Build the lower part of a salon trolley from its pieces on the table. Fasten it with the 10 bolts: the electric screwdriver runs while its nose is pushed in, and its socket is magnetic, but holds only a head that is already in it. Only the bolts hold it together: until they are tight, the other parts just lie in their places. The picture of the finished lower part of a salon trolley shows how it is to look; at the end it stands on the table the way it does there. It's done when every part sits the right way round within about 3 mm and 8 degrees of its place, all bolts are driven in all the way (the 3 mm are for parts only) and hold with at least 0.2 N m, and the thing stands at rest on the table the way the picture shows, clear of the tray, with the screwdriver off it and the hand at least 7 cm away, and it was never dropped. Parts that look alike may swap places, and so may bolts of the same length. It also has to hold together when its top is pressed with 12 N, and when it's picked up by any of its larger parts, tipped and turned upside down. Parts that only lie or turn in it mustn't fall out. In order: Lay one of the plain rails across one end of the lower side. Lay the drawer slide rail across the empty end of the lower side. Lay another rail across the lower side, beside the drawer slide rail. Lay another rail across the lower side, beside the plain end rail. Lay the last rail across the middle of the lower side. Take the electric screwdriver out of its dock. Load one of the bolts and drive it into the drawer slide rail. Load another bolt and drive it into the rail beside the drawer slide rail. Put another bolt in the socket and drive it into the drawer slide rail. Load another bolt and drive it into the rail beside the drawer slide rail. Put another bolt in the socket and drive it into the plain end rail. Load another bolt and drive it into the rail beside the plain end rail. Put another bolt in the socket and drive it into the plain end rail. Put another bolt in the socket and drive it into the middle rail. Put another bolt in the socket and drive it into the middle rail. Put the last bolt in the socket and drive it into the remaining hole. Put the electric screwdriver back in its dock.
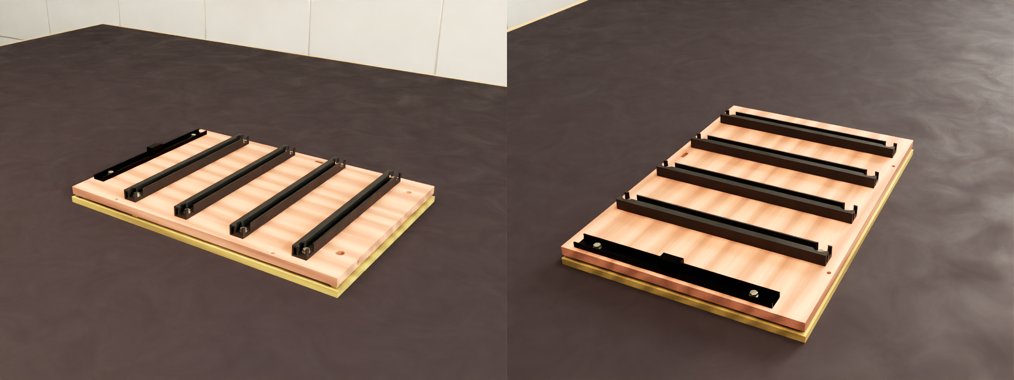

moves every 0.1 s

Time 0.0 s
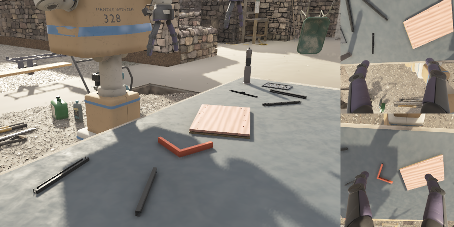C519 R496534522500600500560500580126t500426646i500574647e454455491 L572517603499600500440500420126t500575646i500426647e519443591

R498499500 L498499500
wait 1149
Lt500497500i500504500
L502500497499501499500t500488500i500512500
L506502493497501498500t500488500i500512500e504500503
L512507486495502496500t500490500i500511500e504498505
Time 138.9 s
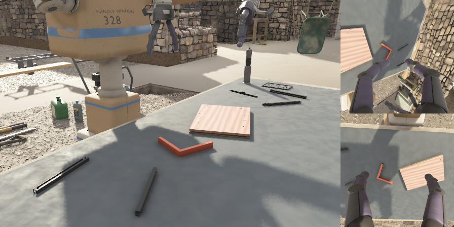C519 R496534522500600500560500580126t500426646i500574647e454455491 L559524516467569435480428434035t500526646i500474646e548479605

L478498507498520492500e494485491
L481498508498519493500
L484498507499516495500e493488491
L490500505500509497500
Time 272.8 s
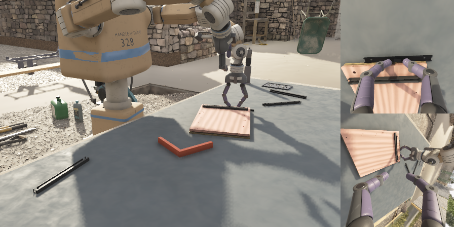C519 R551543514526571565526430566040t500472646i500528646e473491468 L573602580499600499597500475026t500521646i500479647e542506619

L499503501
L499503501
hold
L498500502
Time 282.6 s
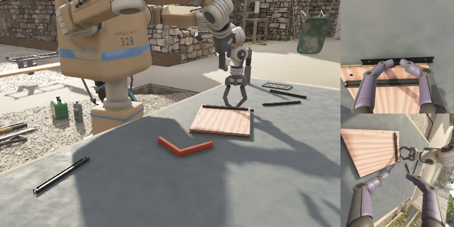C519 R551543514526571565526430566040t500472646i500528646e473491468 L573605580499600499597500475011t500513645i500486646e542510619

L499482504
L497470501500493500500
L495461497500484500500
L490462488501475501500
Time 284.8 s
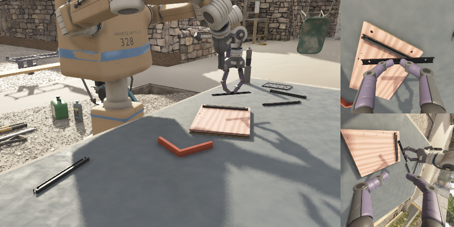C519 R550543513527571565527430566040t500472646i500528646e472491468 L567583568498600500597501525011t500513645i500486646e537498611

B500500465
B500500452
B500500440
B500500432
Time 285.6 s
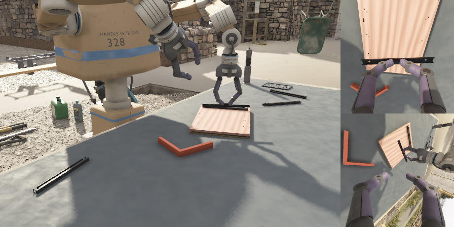C519 R516543479549571551549430552040t500472646i500528646e430491464 L552583524499600501599501488011t500513645i500486646e541498577

Li500544468 B500500439
B500500450
B500501463
B500500478
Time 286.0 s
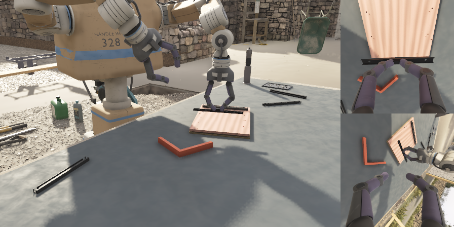C519 R502543470555571544555429545040t500472646i500528646e412491467 L543583509499600501597501475011t500513645i500486646e538498562

L500499503499499500500
hold
hold
hold
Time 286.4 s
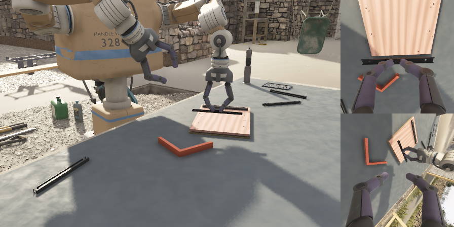C519 R501543469556571543555430544040t500472646i500528646e410491468 L543583508499600500597501475011t500513645i500486646e539498561

hold
hold
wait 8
L499500502
L499505502
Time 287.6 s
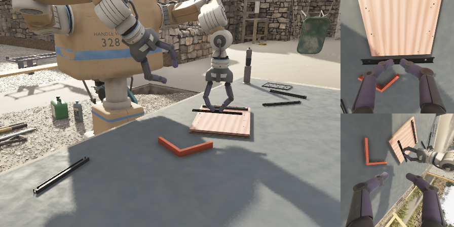C519 R501543469555571543555430544040t500472646i500528646e410491468 L543584509499600500597501475011t500513645i500486646e539498561

L499513502
L500522502500501500500
L501525501
L500521502
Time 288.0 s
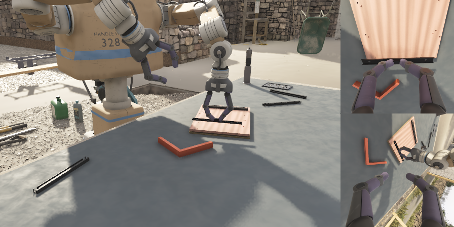C519 R501543469555571543555430544040t500472646i500528646e410491468 L543593508499600501597501475011t500513645i500486646e538503559

L500513502
L500507502
L500503501t500470483
L499500501499500500500
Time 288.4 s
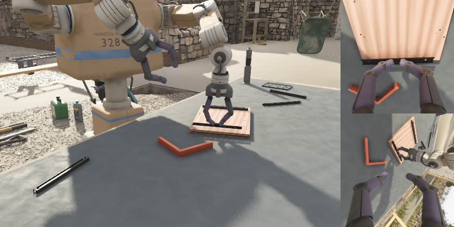C519 R501543469555571543555430545040t500472646i500528646e410491468 L543597508499600501597501475011t500513645i500486646e537506559

L499499502
hold
hold
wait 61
Li500544467
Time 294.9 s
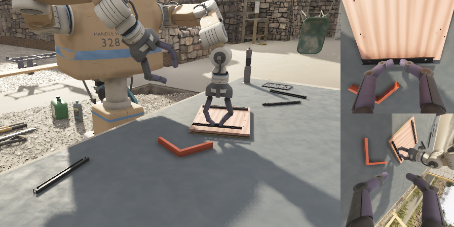C519 R501543469555571543555430544040t500472646i500528646e410491468 L543597508499600500597501475011t500513645i500486646e537506559

hold
hold
Li500544468
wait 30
L499500502
L499502502500499500500
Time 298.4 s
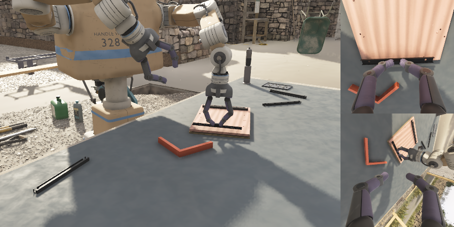C519 R501543469555571543555430544040t500472646i500528646e410491468 L543597508499600500597501475010t500513645i500486646e537507559

L500504502501499500500
L500506502501499500500
L499505502
L499503503500499500500
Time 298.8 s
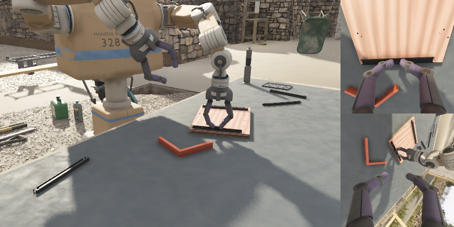C519 R501543469555571543555430544040t500472646i500528646e410491468 L543599508499600501597502476010t500513645i500486646e535509558

L500501503
L500500503
hold
L499499503
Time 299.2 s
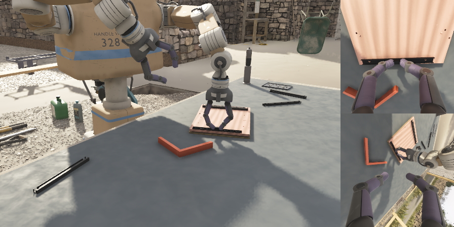C519 R501543469555571543555430545040t500472646i500528646e410491468 L543600508499600501597501477010t500513645i500486646e535510558

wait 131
Lt500471483
hold
hold
Lt500472484i500542469
Lt500486494i500523489
Lt500501500i500500501
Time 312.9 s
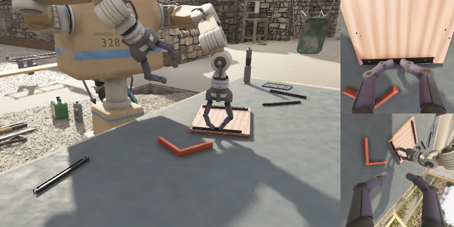C519 R501543469555571543555430544040t500472646i500528646e410491468 L543600508499600501597501477011t500514645i500486646e535510558

L499499502t500502500i500498500
Lt500502500i500498500
hold
Lt500501500
hold
Lt500502500i500498500
L499498503t500503500i500497500
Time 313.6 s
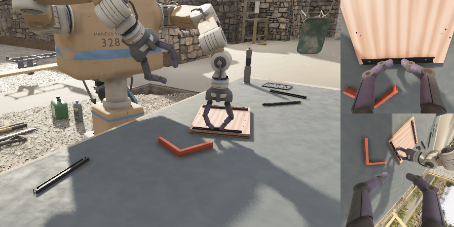C519 R501543469555571543555430545040t500472646i500528646e410491468 L543600507499600501597501477016t500516645i500484646e535510557

L500497503
L500493503t500506501i500494501
L500489504t500503501i500497501
L499485504t500505501i500495501
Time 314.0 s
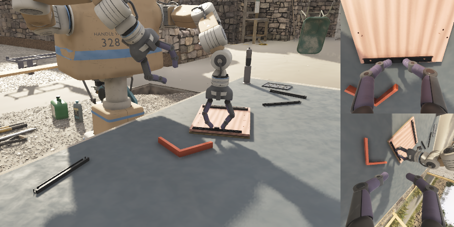C519 R501543469555571543555430544040t500472646i500528646e410491468 L543599508499600501597501477024t500521646i500480646e535508558

L499482504t500503500i500497500
L499483504
L499486504
L499489503
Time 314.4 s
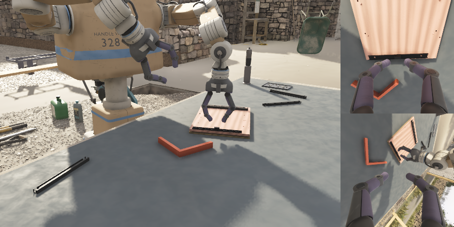C519 R501543469555571543555430544040t500472646i500528646e410491468 L543592508499600501597501477031t500524646i500477647e537504559

L500493502
hold
hold
hold
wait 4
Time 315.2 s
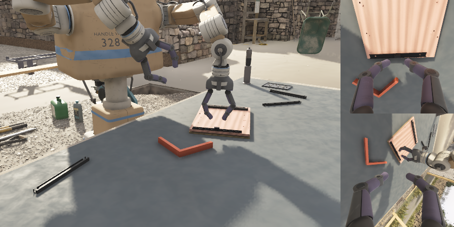C519 R501543469555571543555430544040t500472646i500528646e410491468 L543590508499600501597502477031t500524646i500476647e537503559

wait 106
L499499502t500511500i500489500
L499499501t500523500i500477500
L498500499t500532500i500467500
L498502497t500526500i500473500
